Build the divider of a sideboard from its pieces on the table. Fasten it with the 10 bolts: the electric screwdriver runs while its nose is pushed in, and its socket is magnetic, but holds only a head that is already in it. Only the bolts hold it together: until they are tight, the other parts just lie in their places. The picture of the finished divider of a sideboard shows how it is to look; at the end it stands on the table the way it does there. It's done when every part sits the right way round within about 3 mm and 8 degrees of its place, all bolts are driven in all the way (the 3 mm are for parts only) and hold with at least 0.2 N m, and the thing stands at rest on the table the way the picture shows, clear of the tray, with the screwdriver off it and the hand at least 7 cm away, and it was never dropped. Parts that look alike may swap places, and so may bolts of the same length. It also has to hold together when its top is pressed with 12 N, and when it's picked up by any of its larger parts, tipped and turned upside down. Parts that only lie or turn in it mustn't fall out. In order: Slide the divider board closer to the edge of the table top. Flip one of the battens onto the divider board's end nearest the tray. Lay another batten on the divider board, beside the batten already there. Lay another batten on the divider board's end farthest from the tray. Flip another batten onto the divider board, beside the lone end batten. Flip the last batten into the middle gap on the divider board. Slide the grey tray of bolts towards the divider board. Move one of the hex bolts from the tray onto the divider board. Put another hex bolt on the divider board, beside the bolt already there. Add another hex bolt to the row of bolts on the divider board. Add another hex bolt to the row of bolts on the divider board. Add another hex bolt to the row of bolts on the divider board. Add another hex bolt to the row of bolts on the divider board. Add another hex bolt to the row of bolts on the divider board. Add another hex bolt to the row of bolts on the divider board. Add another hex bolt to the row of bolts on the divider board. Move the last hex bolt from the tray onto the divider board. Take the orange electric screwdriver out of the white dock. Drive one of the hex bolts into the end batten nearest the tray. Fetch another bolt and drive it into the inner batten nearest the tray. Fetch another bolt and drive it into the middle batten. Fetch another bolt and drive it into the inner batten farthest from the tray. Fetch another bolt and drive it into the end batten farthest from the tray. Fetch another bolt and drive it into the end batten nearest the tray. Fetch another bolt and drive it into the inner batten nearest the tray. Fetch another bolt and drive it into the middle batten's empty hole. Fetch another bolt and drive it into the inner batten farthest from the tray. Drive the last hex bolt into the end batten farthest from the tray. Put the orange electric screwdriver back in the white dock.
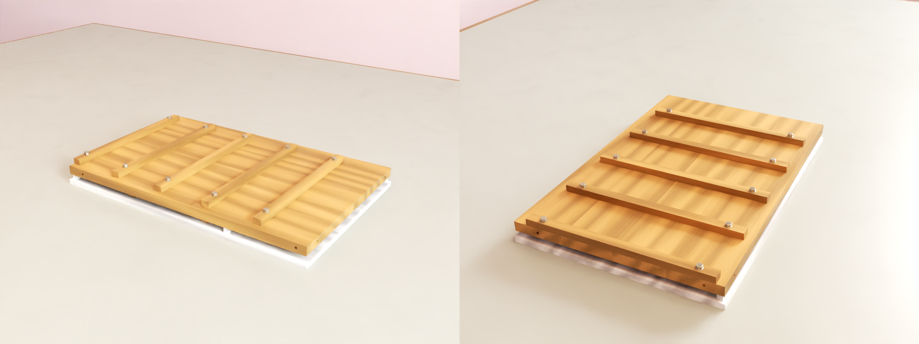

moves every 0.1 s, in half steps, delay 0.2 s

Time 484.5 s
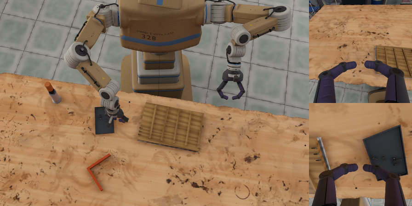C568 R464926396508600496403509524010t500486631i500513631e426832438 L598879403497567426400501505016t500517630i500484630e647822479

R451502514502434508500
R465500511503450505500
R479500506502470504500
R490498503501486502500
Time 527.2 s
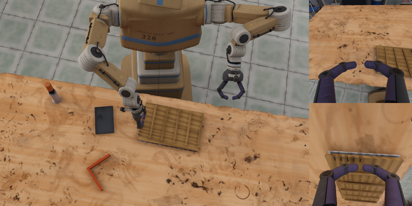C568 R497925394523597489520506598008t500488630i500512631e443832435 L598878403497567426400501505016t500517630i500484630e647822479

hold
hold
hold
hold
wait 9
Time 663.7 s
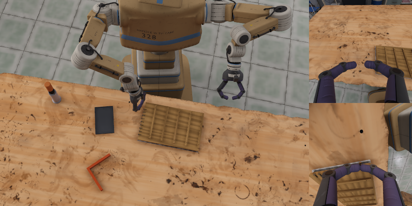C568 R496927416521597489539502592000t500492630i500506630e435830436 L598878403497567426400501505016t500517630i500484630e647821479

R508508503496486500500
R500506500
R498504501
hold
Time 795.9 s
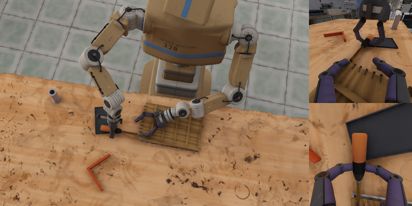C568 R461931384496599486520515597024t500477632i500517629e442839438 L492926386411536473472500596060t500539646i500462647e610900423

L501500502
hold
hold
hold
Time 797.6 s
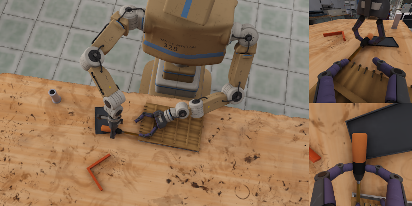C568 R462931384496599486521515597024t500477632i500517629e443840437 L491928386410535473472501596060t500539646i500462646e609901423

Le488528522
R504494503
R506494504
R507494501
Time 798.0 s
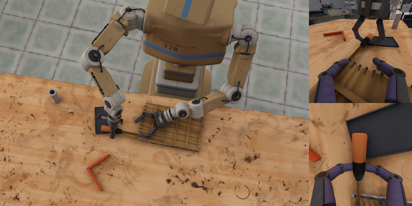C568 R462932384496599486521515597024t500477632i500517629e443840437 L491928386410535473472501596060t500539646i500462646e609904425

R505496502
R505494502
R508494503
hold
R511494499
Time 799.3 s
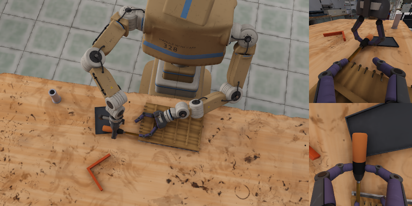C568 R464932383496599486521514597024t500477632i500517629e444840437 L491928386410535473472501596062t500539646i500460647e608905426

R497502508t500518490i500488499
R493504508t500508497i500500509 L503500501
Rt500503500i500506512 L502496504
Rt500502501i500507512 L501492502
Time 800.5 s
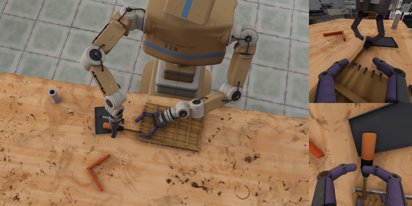C568 R463928383497599486521515597012t500484631i500512624e444838437 L492927386410536474472501596059t500539646i500462647e608905426

Ri500520513
hold
Ri500516512 L500496500
L499492498
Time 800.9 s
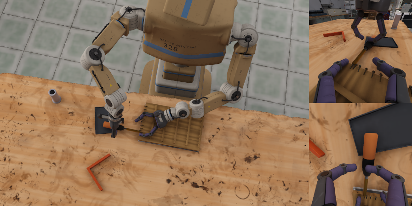C568 R464927383497599486520514597019t500484630i500519628e443838437 L492927386410536473472501596059t500539646i500462647e608905426

Ri500514512 L501488497
Ri500512511 L500486496
Ri500512511 L501488493
Ri500511510 L499490494500498500500
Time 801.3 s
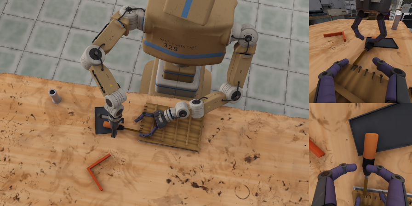C568 R464927383497599486520514597019t500484630i500520630e444838437 L491926386410536473472501596059t500539646i500462647e608904425

Ri500511510 L501494497
Ri500510510
Ri500510510
Ri500509510
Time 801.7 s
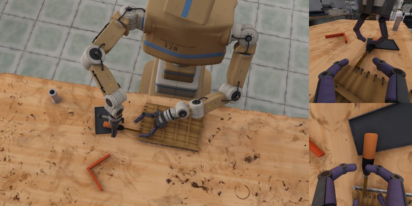C568 R464927383497599487520514597018t500484630i500518630e444838437 L491924384411536473471501596059t500539646i500462647e607903425

hold
Ri500509510
hold
Ri500510510
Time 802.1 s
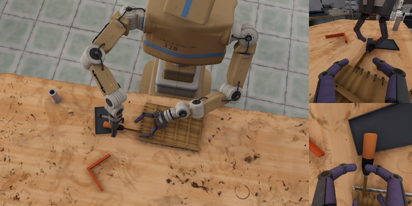C568 R464927383497599487520514597016t500484630i500517630e444838437 L491924384411536473471501596059t500539646i500462647e607903425

hold
Ri500516511
Ri500518512
Ri500520512
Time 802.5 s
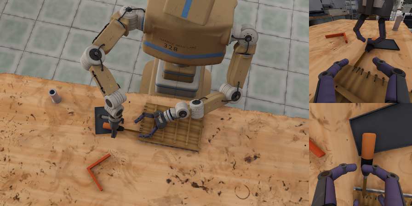C568 R464927383497599486520514597010t500484630i500510629e444838437 L491924384411536473471501596059t500539646i500462647e607903425

Ri500521511
Ri500522511
Ri500523511
Ri500524511
Ri500525511
Ri500526511
Ri500527510
Ri500528510
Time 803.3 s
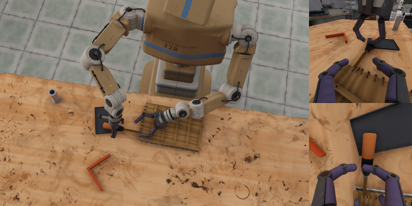C568 R463927382497599486520515597011t500484630i500511630e443838437 L491924384411536473471501596059t500539646i500462647e608903425

hold
Ri500526510
hold
hold
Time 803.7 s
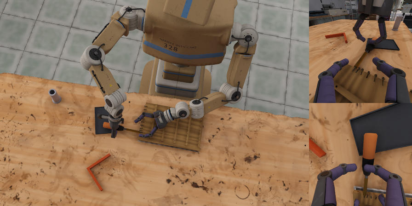C568 R464927383497599486520515597016t500484630i500516630e444838437 L491924384411536473471501596059t500539646i500462647e608903425

Ri500518510
Ri500517510
Ri500516510
Ri500515510
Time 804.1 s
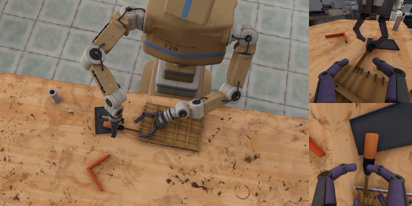C568 R464926383497599486520514597021t500484630i500521631e444838437 L491924384411536473471501596059t500539646i500462647e607903425

Ri500514510
Ri500513510
Ri500512510
Ri500512510
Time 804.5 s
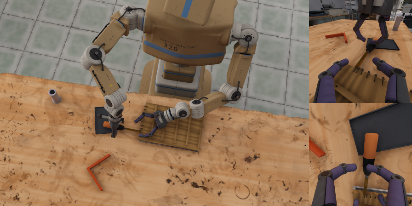C568 R464927383497599487520514597020t500484630i500520630e444838437 L491924384411536473471501596059t500539646i500462647e607903425

Ri500511510
Ri500511510
Ri500510510
Ri500510510
Ri500509510
hold
Ri500509510
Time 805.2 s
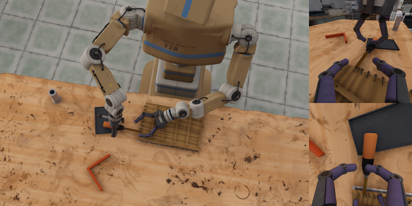C568 R464927383497599487520514597018t500484630i500518631e444838437 L491924384411536473471501596059t500539646i500462647e607903425

hold
hold
hold
Ri500517511
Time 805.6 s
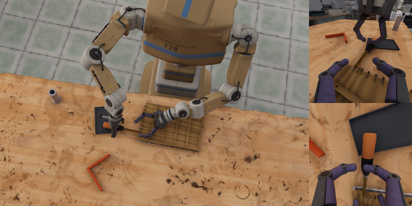C568 R464927383497599486520514597012t500484630i500512630e444838437 L491924384411536473471501596059t500539646i500462647e607903425

Ri500519511
Ri500520511
Ri500521511
Ri500523511
Ri500524511
Ri500525511
Ri500525511
Ri500526511
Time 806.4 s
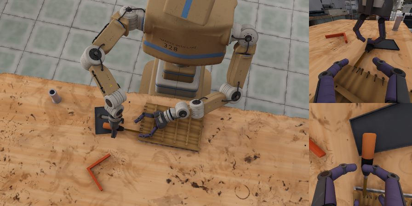C568 R464927382497599486520515597011t500484630i500511630e443838437 L491924384411536473471501596059t500539646i500462647e608903425

Ri500527510
Ri500527510
Ri500527510
Ri500526510
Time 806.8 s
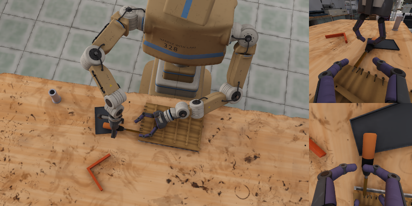C568 R464927382497599486520515597012t500484630i500513630e444838437 L491924384411536473471501596059t500539646i500462647e608903425

hold
hold
Ri500518510
Ri500517510
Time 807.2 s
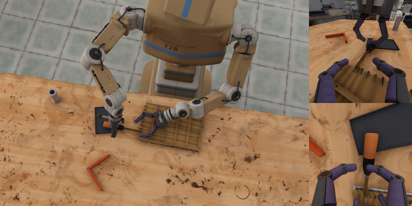C568 R464926383497599486520514597020t500484630i500521631e444838437 L491924384411536473471501596059t500539646i500462647e608903425

Ri500516510
Ri500515510
Ri500514510
R503516505i500513510
R503512505i500512510
R502510504i500512510
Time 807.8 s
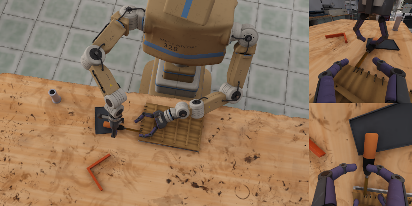C568 R464927383497599487520514597020t500484630i500520631e444838437 L491924384411536473471501596059t500539646i500462647e607903425

R504506503i500511509
R502504504
R502502504i500510506
R502500504i500509505
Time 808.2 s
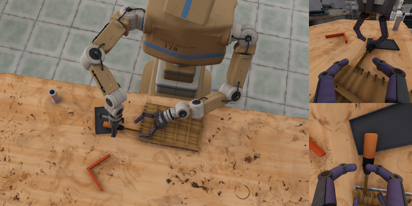C568 R464926383497599486520514597019t500484630i500519634e444837437 L491924384411536473471501596059t500539646i500462647e607903425

R501498506t500493500i500515503
R500496509i500516501
R500496513t500495500i500513500
R501498515t500490500i500517497
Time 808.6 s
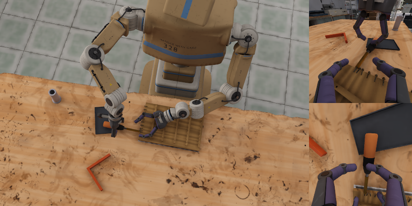C568 R464925383497599486520514597022t500483630i500521636e443837438 L491924384411536473471501596059t500539646i500462647e608904425

R504498516t500488502i500517498
R505498515i500504498
R505498513i500495499
Rt500498501i500490499
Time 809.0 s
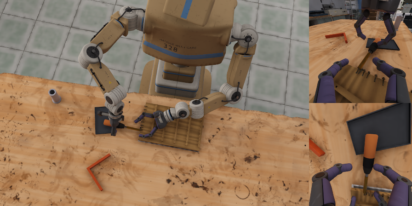C568 R464925386497599486520515597058t500469631i500543634e441836440 L491924384411536473471501596059t500539646i500462647e608904425

R502498504
hold
hold
hold
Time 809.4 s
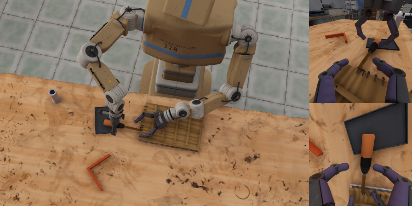C568 R464925387497599486520515597053t500465633i500535633e440836440 L491924384411536473471501596059t500539646i500462647e608904425

hold
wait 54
Rt500501500
R502498504504500498500t500502501i500496499
R504498507507502496500t500505500i500492498
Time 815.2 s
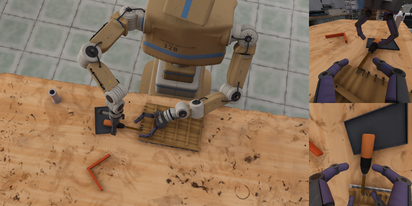C568 R464925387497599486520515597052t500465633i500534633e440836440 L491924384411536473471501596059t500539646i500462647e608904425

R503498510512504496500t500507498i500488496
R504500512516504496500t500505498i500492497
R505504509515502495500t500497499i500504499
R504506507510502497500t500496499
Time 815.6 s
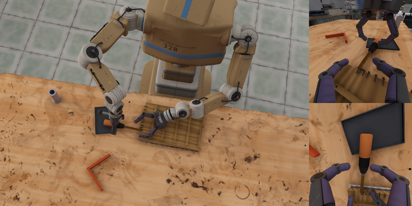C568 R464925388499600491522509597041t500470633i500528631e442836439 L491924384411536473471501596059t500539646i500462647e608904425

R501510506
R502514504502500499500t500500499i500502501
R502514504t500501499
R502512504i500499500
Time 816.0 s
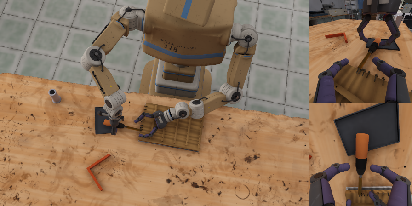C568 R465927390501600499524501597046t500468631i500530630e444838437 L491924384411536473471501596059t500539646i500462647e608904425

R502510504t500501500i500496499
R502506504t500503499i500492497
R503502501t500501500i500501500
R503502501i500503501
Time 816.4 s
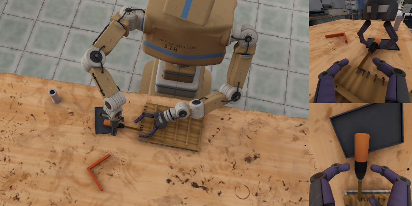C568 R465931390501600499523500597044t500469630i500530631e444840436 L491924384411536473471501596059t500539646i500462647e608904425

Rt500499500
R502498504t500499500
hold
hold
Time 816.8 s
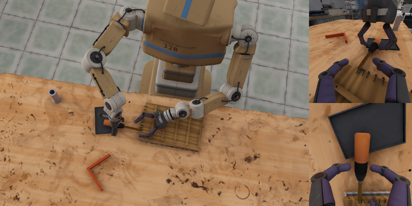C568 R465932390501600499523500597043t500470630i500530631e444841436 L491924384411536473471501596059t500539646i500462647e608904425

hold
hold
hold
hold
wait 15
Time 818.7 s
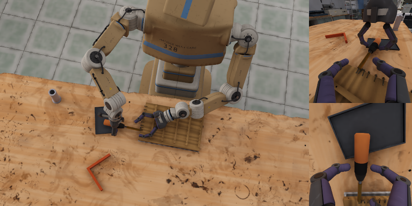C568 R465932390501600499523500597044t500469630i500530631e444841436 L491924384411536473471501596059t500539646i500462647e608904425

hold
hold
hold
hold
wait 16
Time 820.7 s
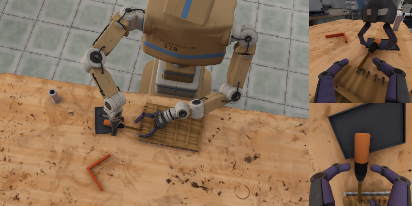C568 R465932390501600499523500597044t500469630i500530631e444841436 L491924384411536473471501596059t500539646i500462647e608904425

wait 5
R501498502t500503500i500497499
Rt500507498i500491497
Rt500512496i500484493
R504498503t500513495i500482492
Rt500509497i500487495
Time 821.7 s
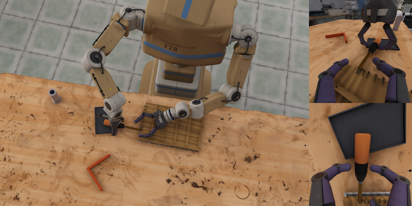C568 R464932390501600499523500597039t500472630i500527630e444841436 L491924384411536473471501596059t500539646i500462647e608904425

Rt500505499i500493499
Rt500508497i500488496
Ri500489496
Rt500509496i500486494
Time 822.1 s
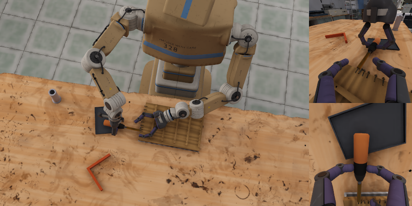C568 R464932390501600499523501597025t500478628i500520627e444841436 L491924384411536473471501596059t500539646i500462647e608904425

Rt500509495i500486493
Rt500514494i500481491
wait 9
R503502501
R502500499
R502498499
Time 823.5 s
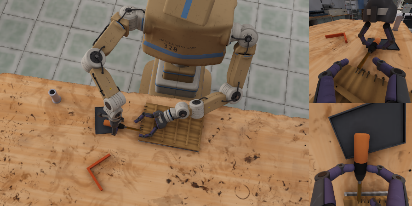C568 R464932390501600499523501597024t500479629i500520628e444841436 L491924384411536473471501596059t500539646i500462647e608904425

R500498496i500480490
R497496495
R491494496
R487494497
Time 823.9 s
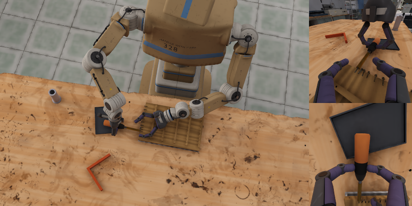C568 R464931389501600499523500597024t500480629i500521629e445841436 L491924384411536473471501596059t500539646i500462647e608904425

R484492499
R483492502
R486494503
R492494502
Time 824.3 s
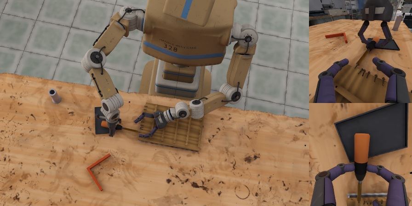C568 R461931388501600499523500597024t500480630i500520629e445841436 L491924384411536473471501596059t500539646i500462647e608904425

Ri500480488
hold
R502496504
hold
hold
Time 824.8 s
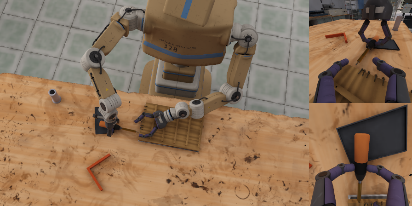C568 R459931388501600499523500597024t500480630i500520629e444841437 L491924384411536473471501596059t500539646i500462647e608904425

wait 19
Ri500479488
hold
hold
Rt500513493
hold
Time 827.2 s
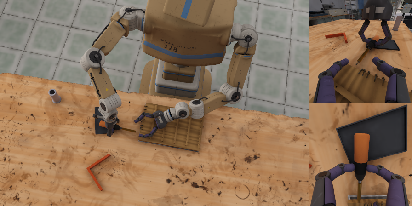C568 R459931388501600499523500597024t500480630i500520629e443841437 L491924384411536473471501596059t500539646i500462647e608904425

hold
Ri500480488
hold
hold
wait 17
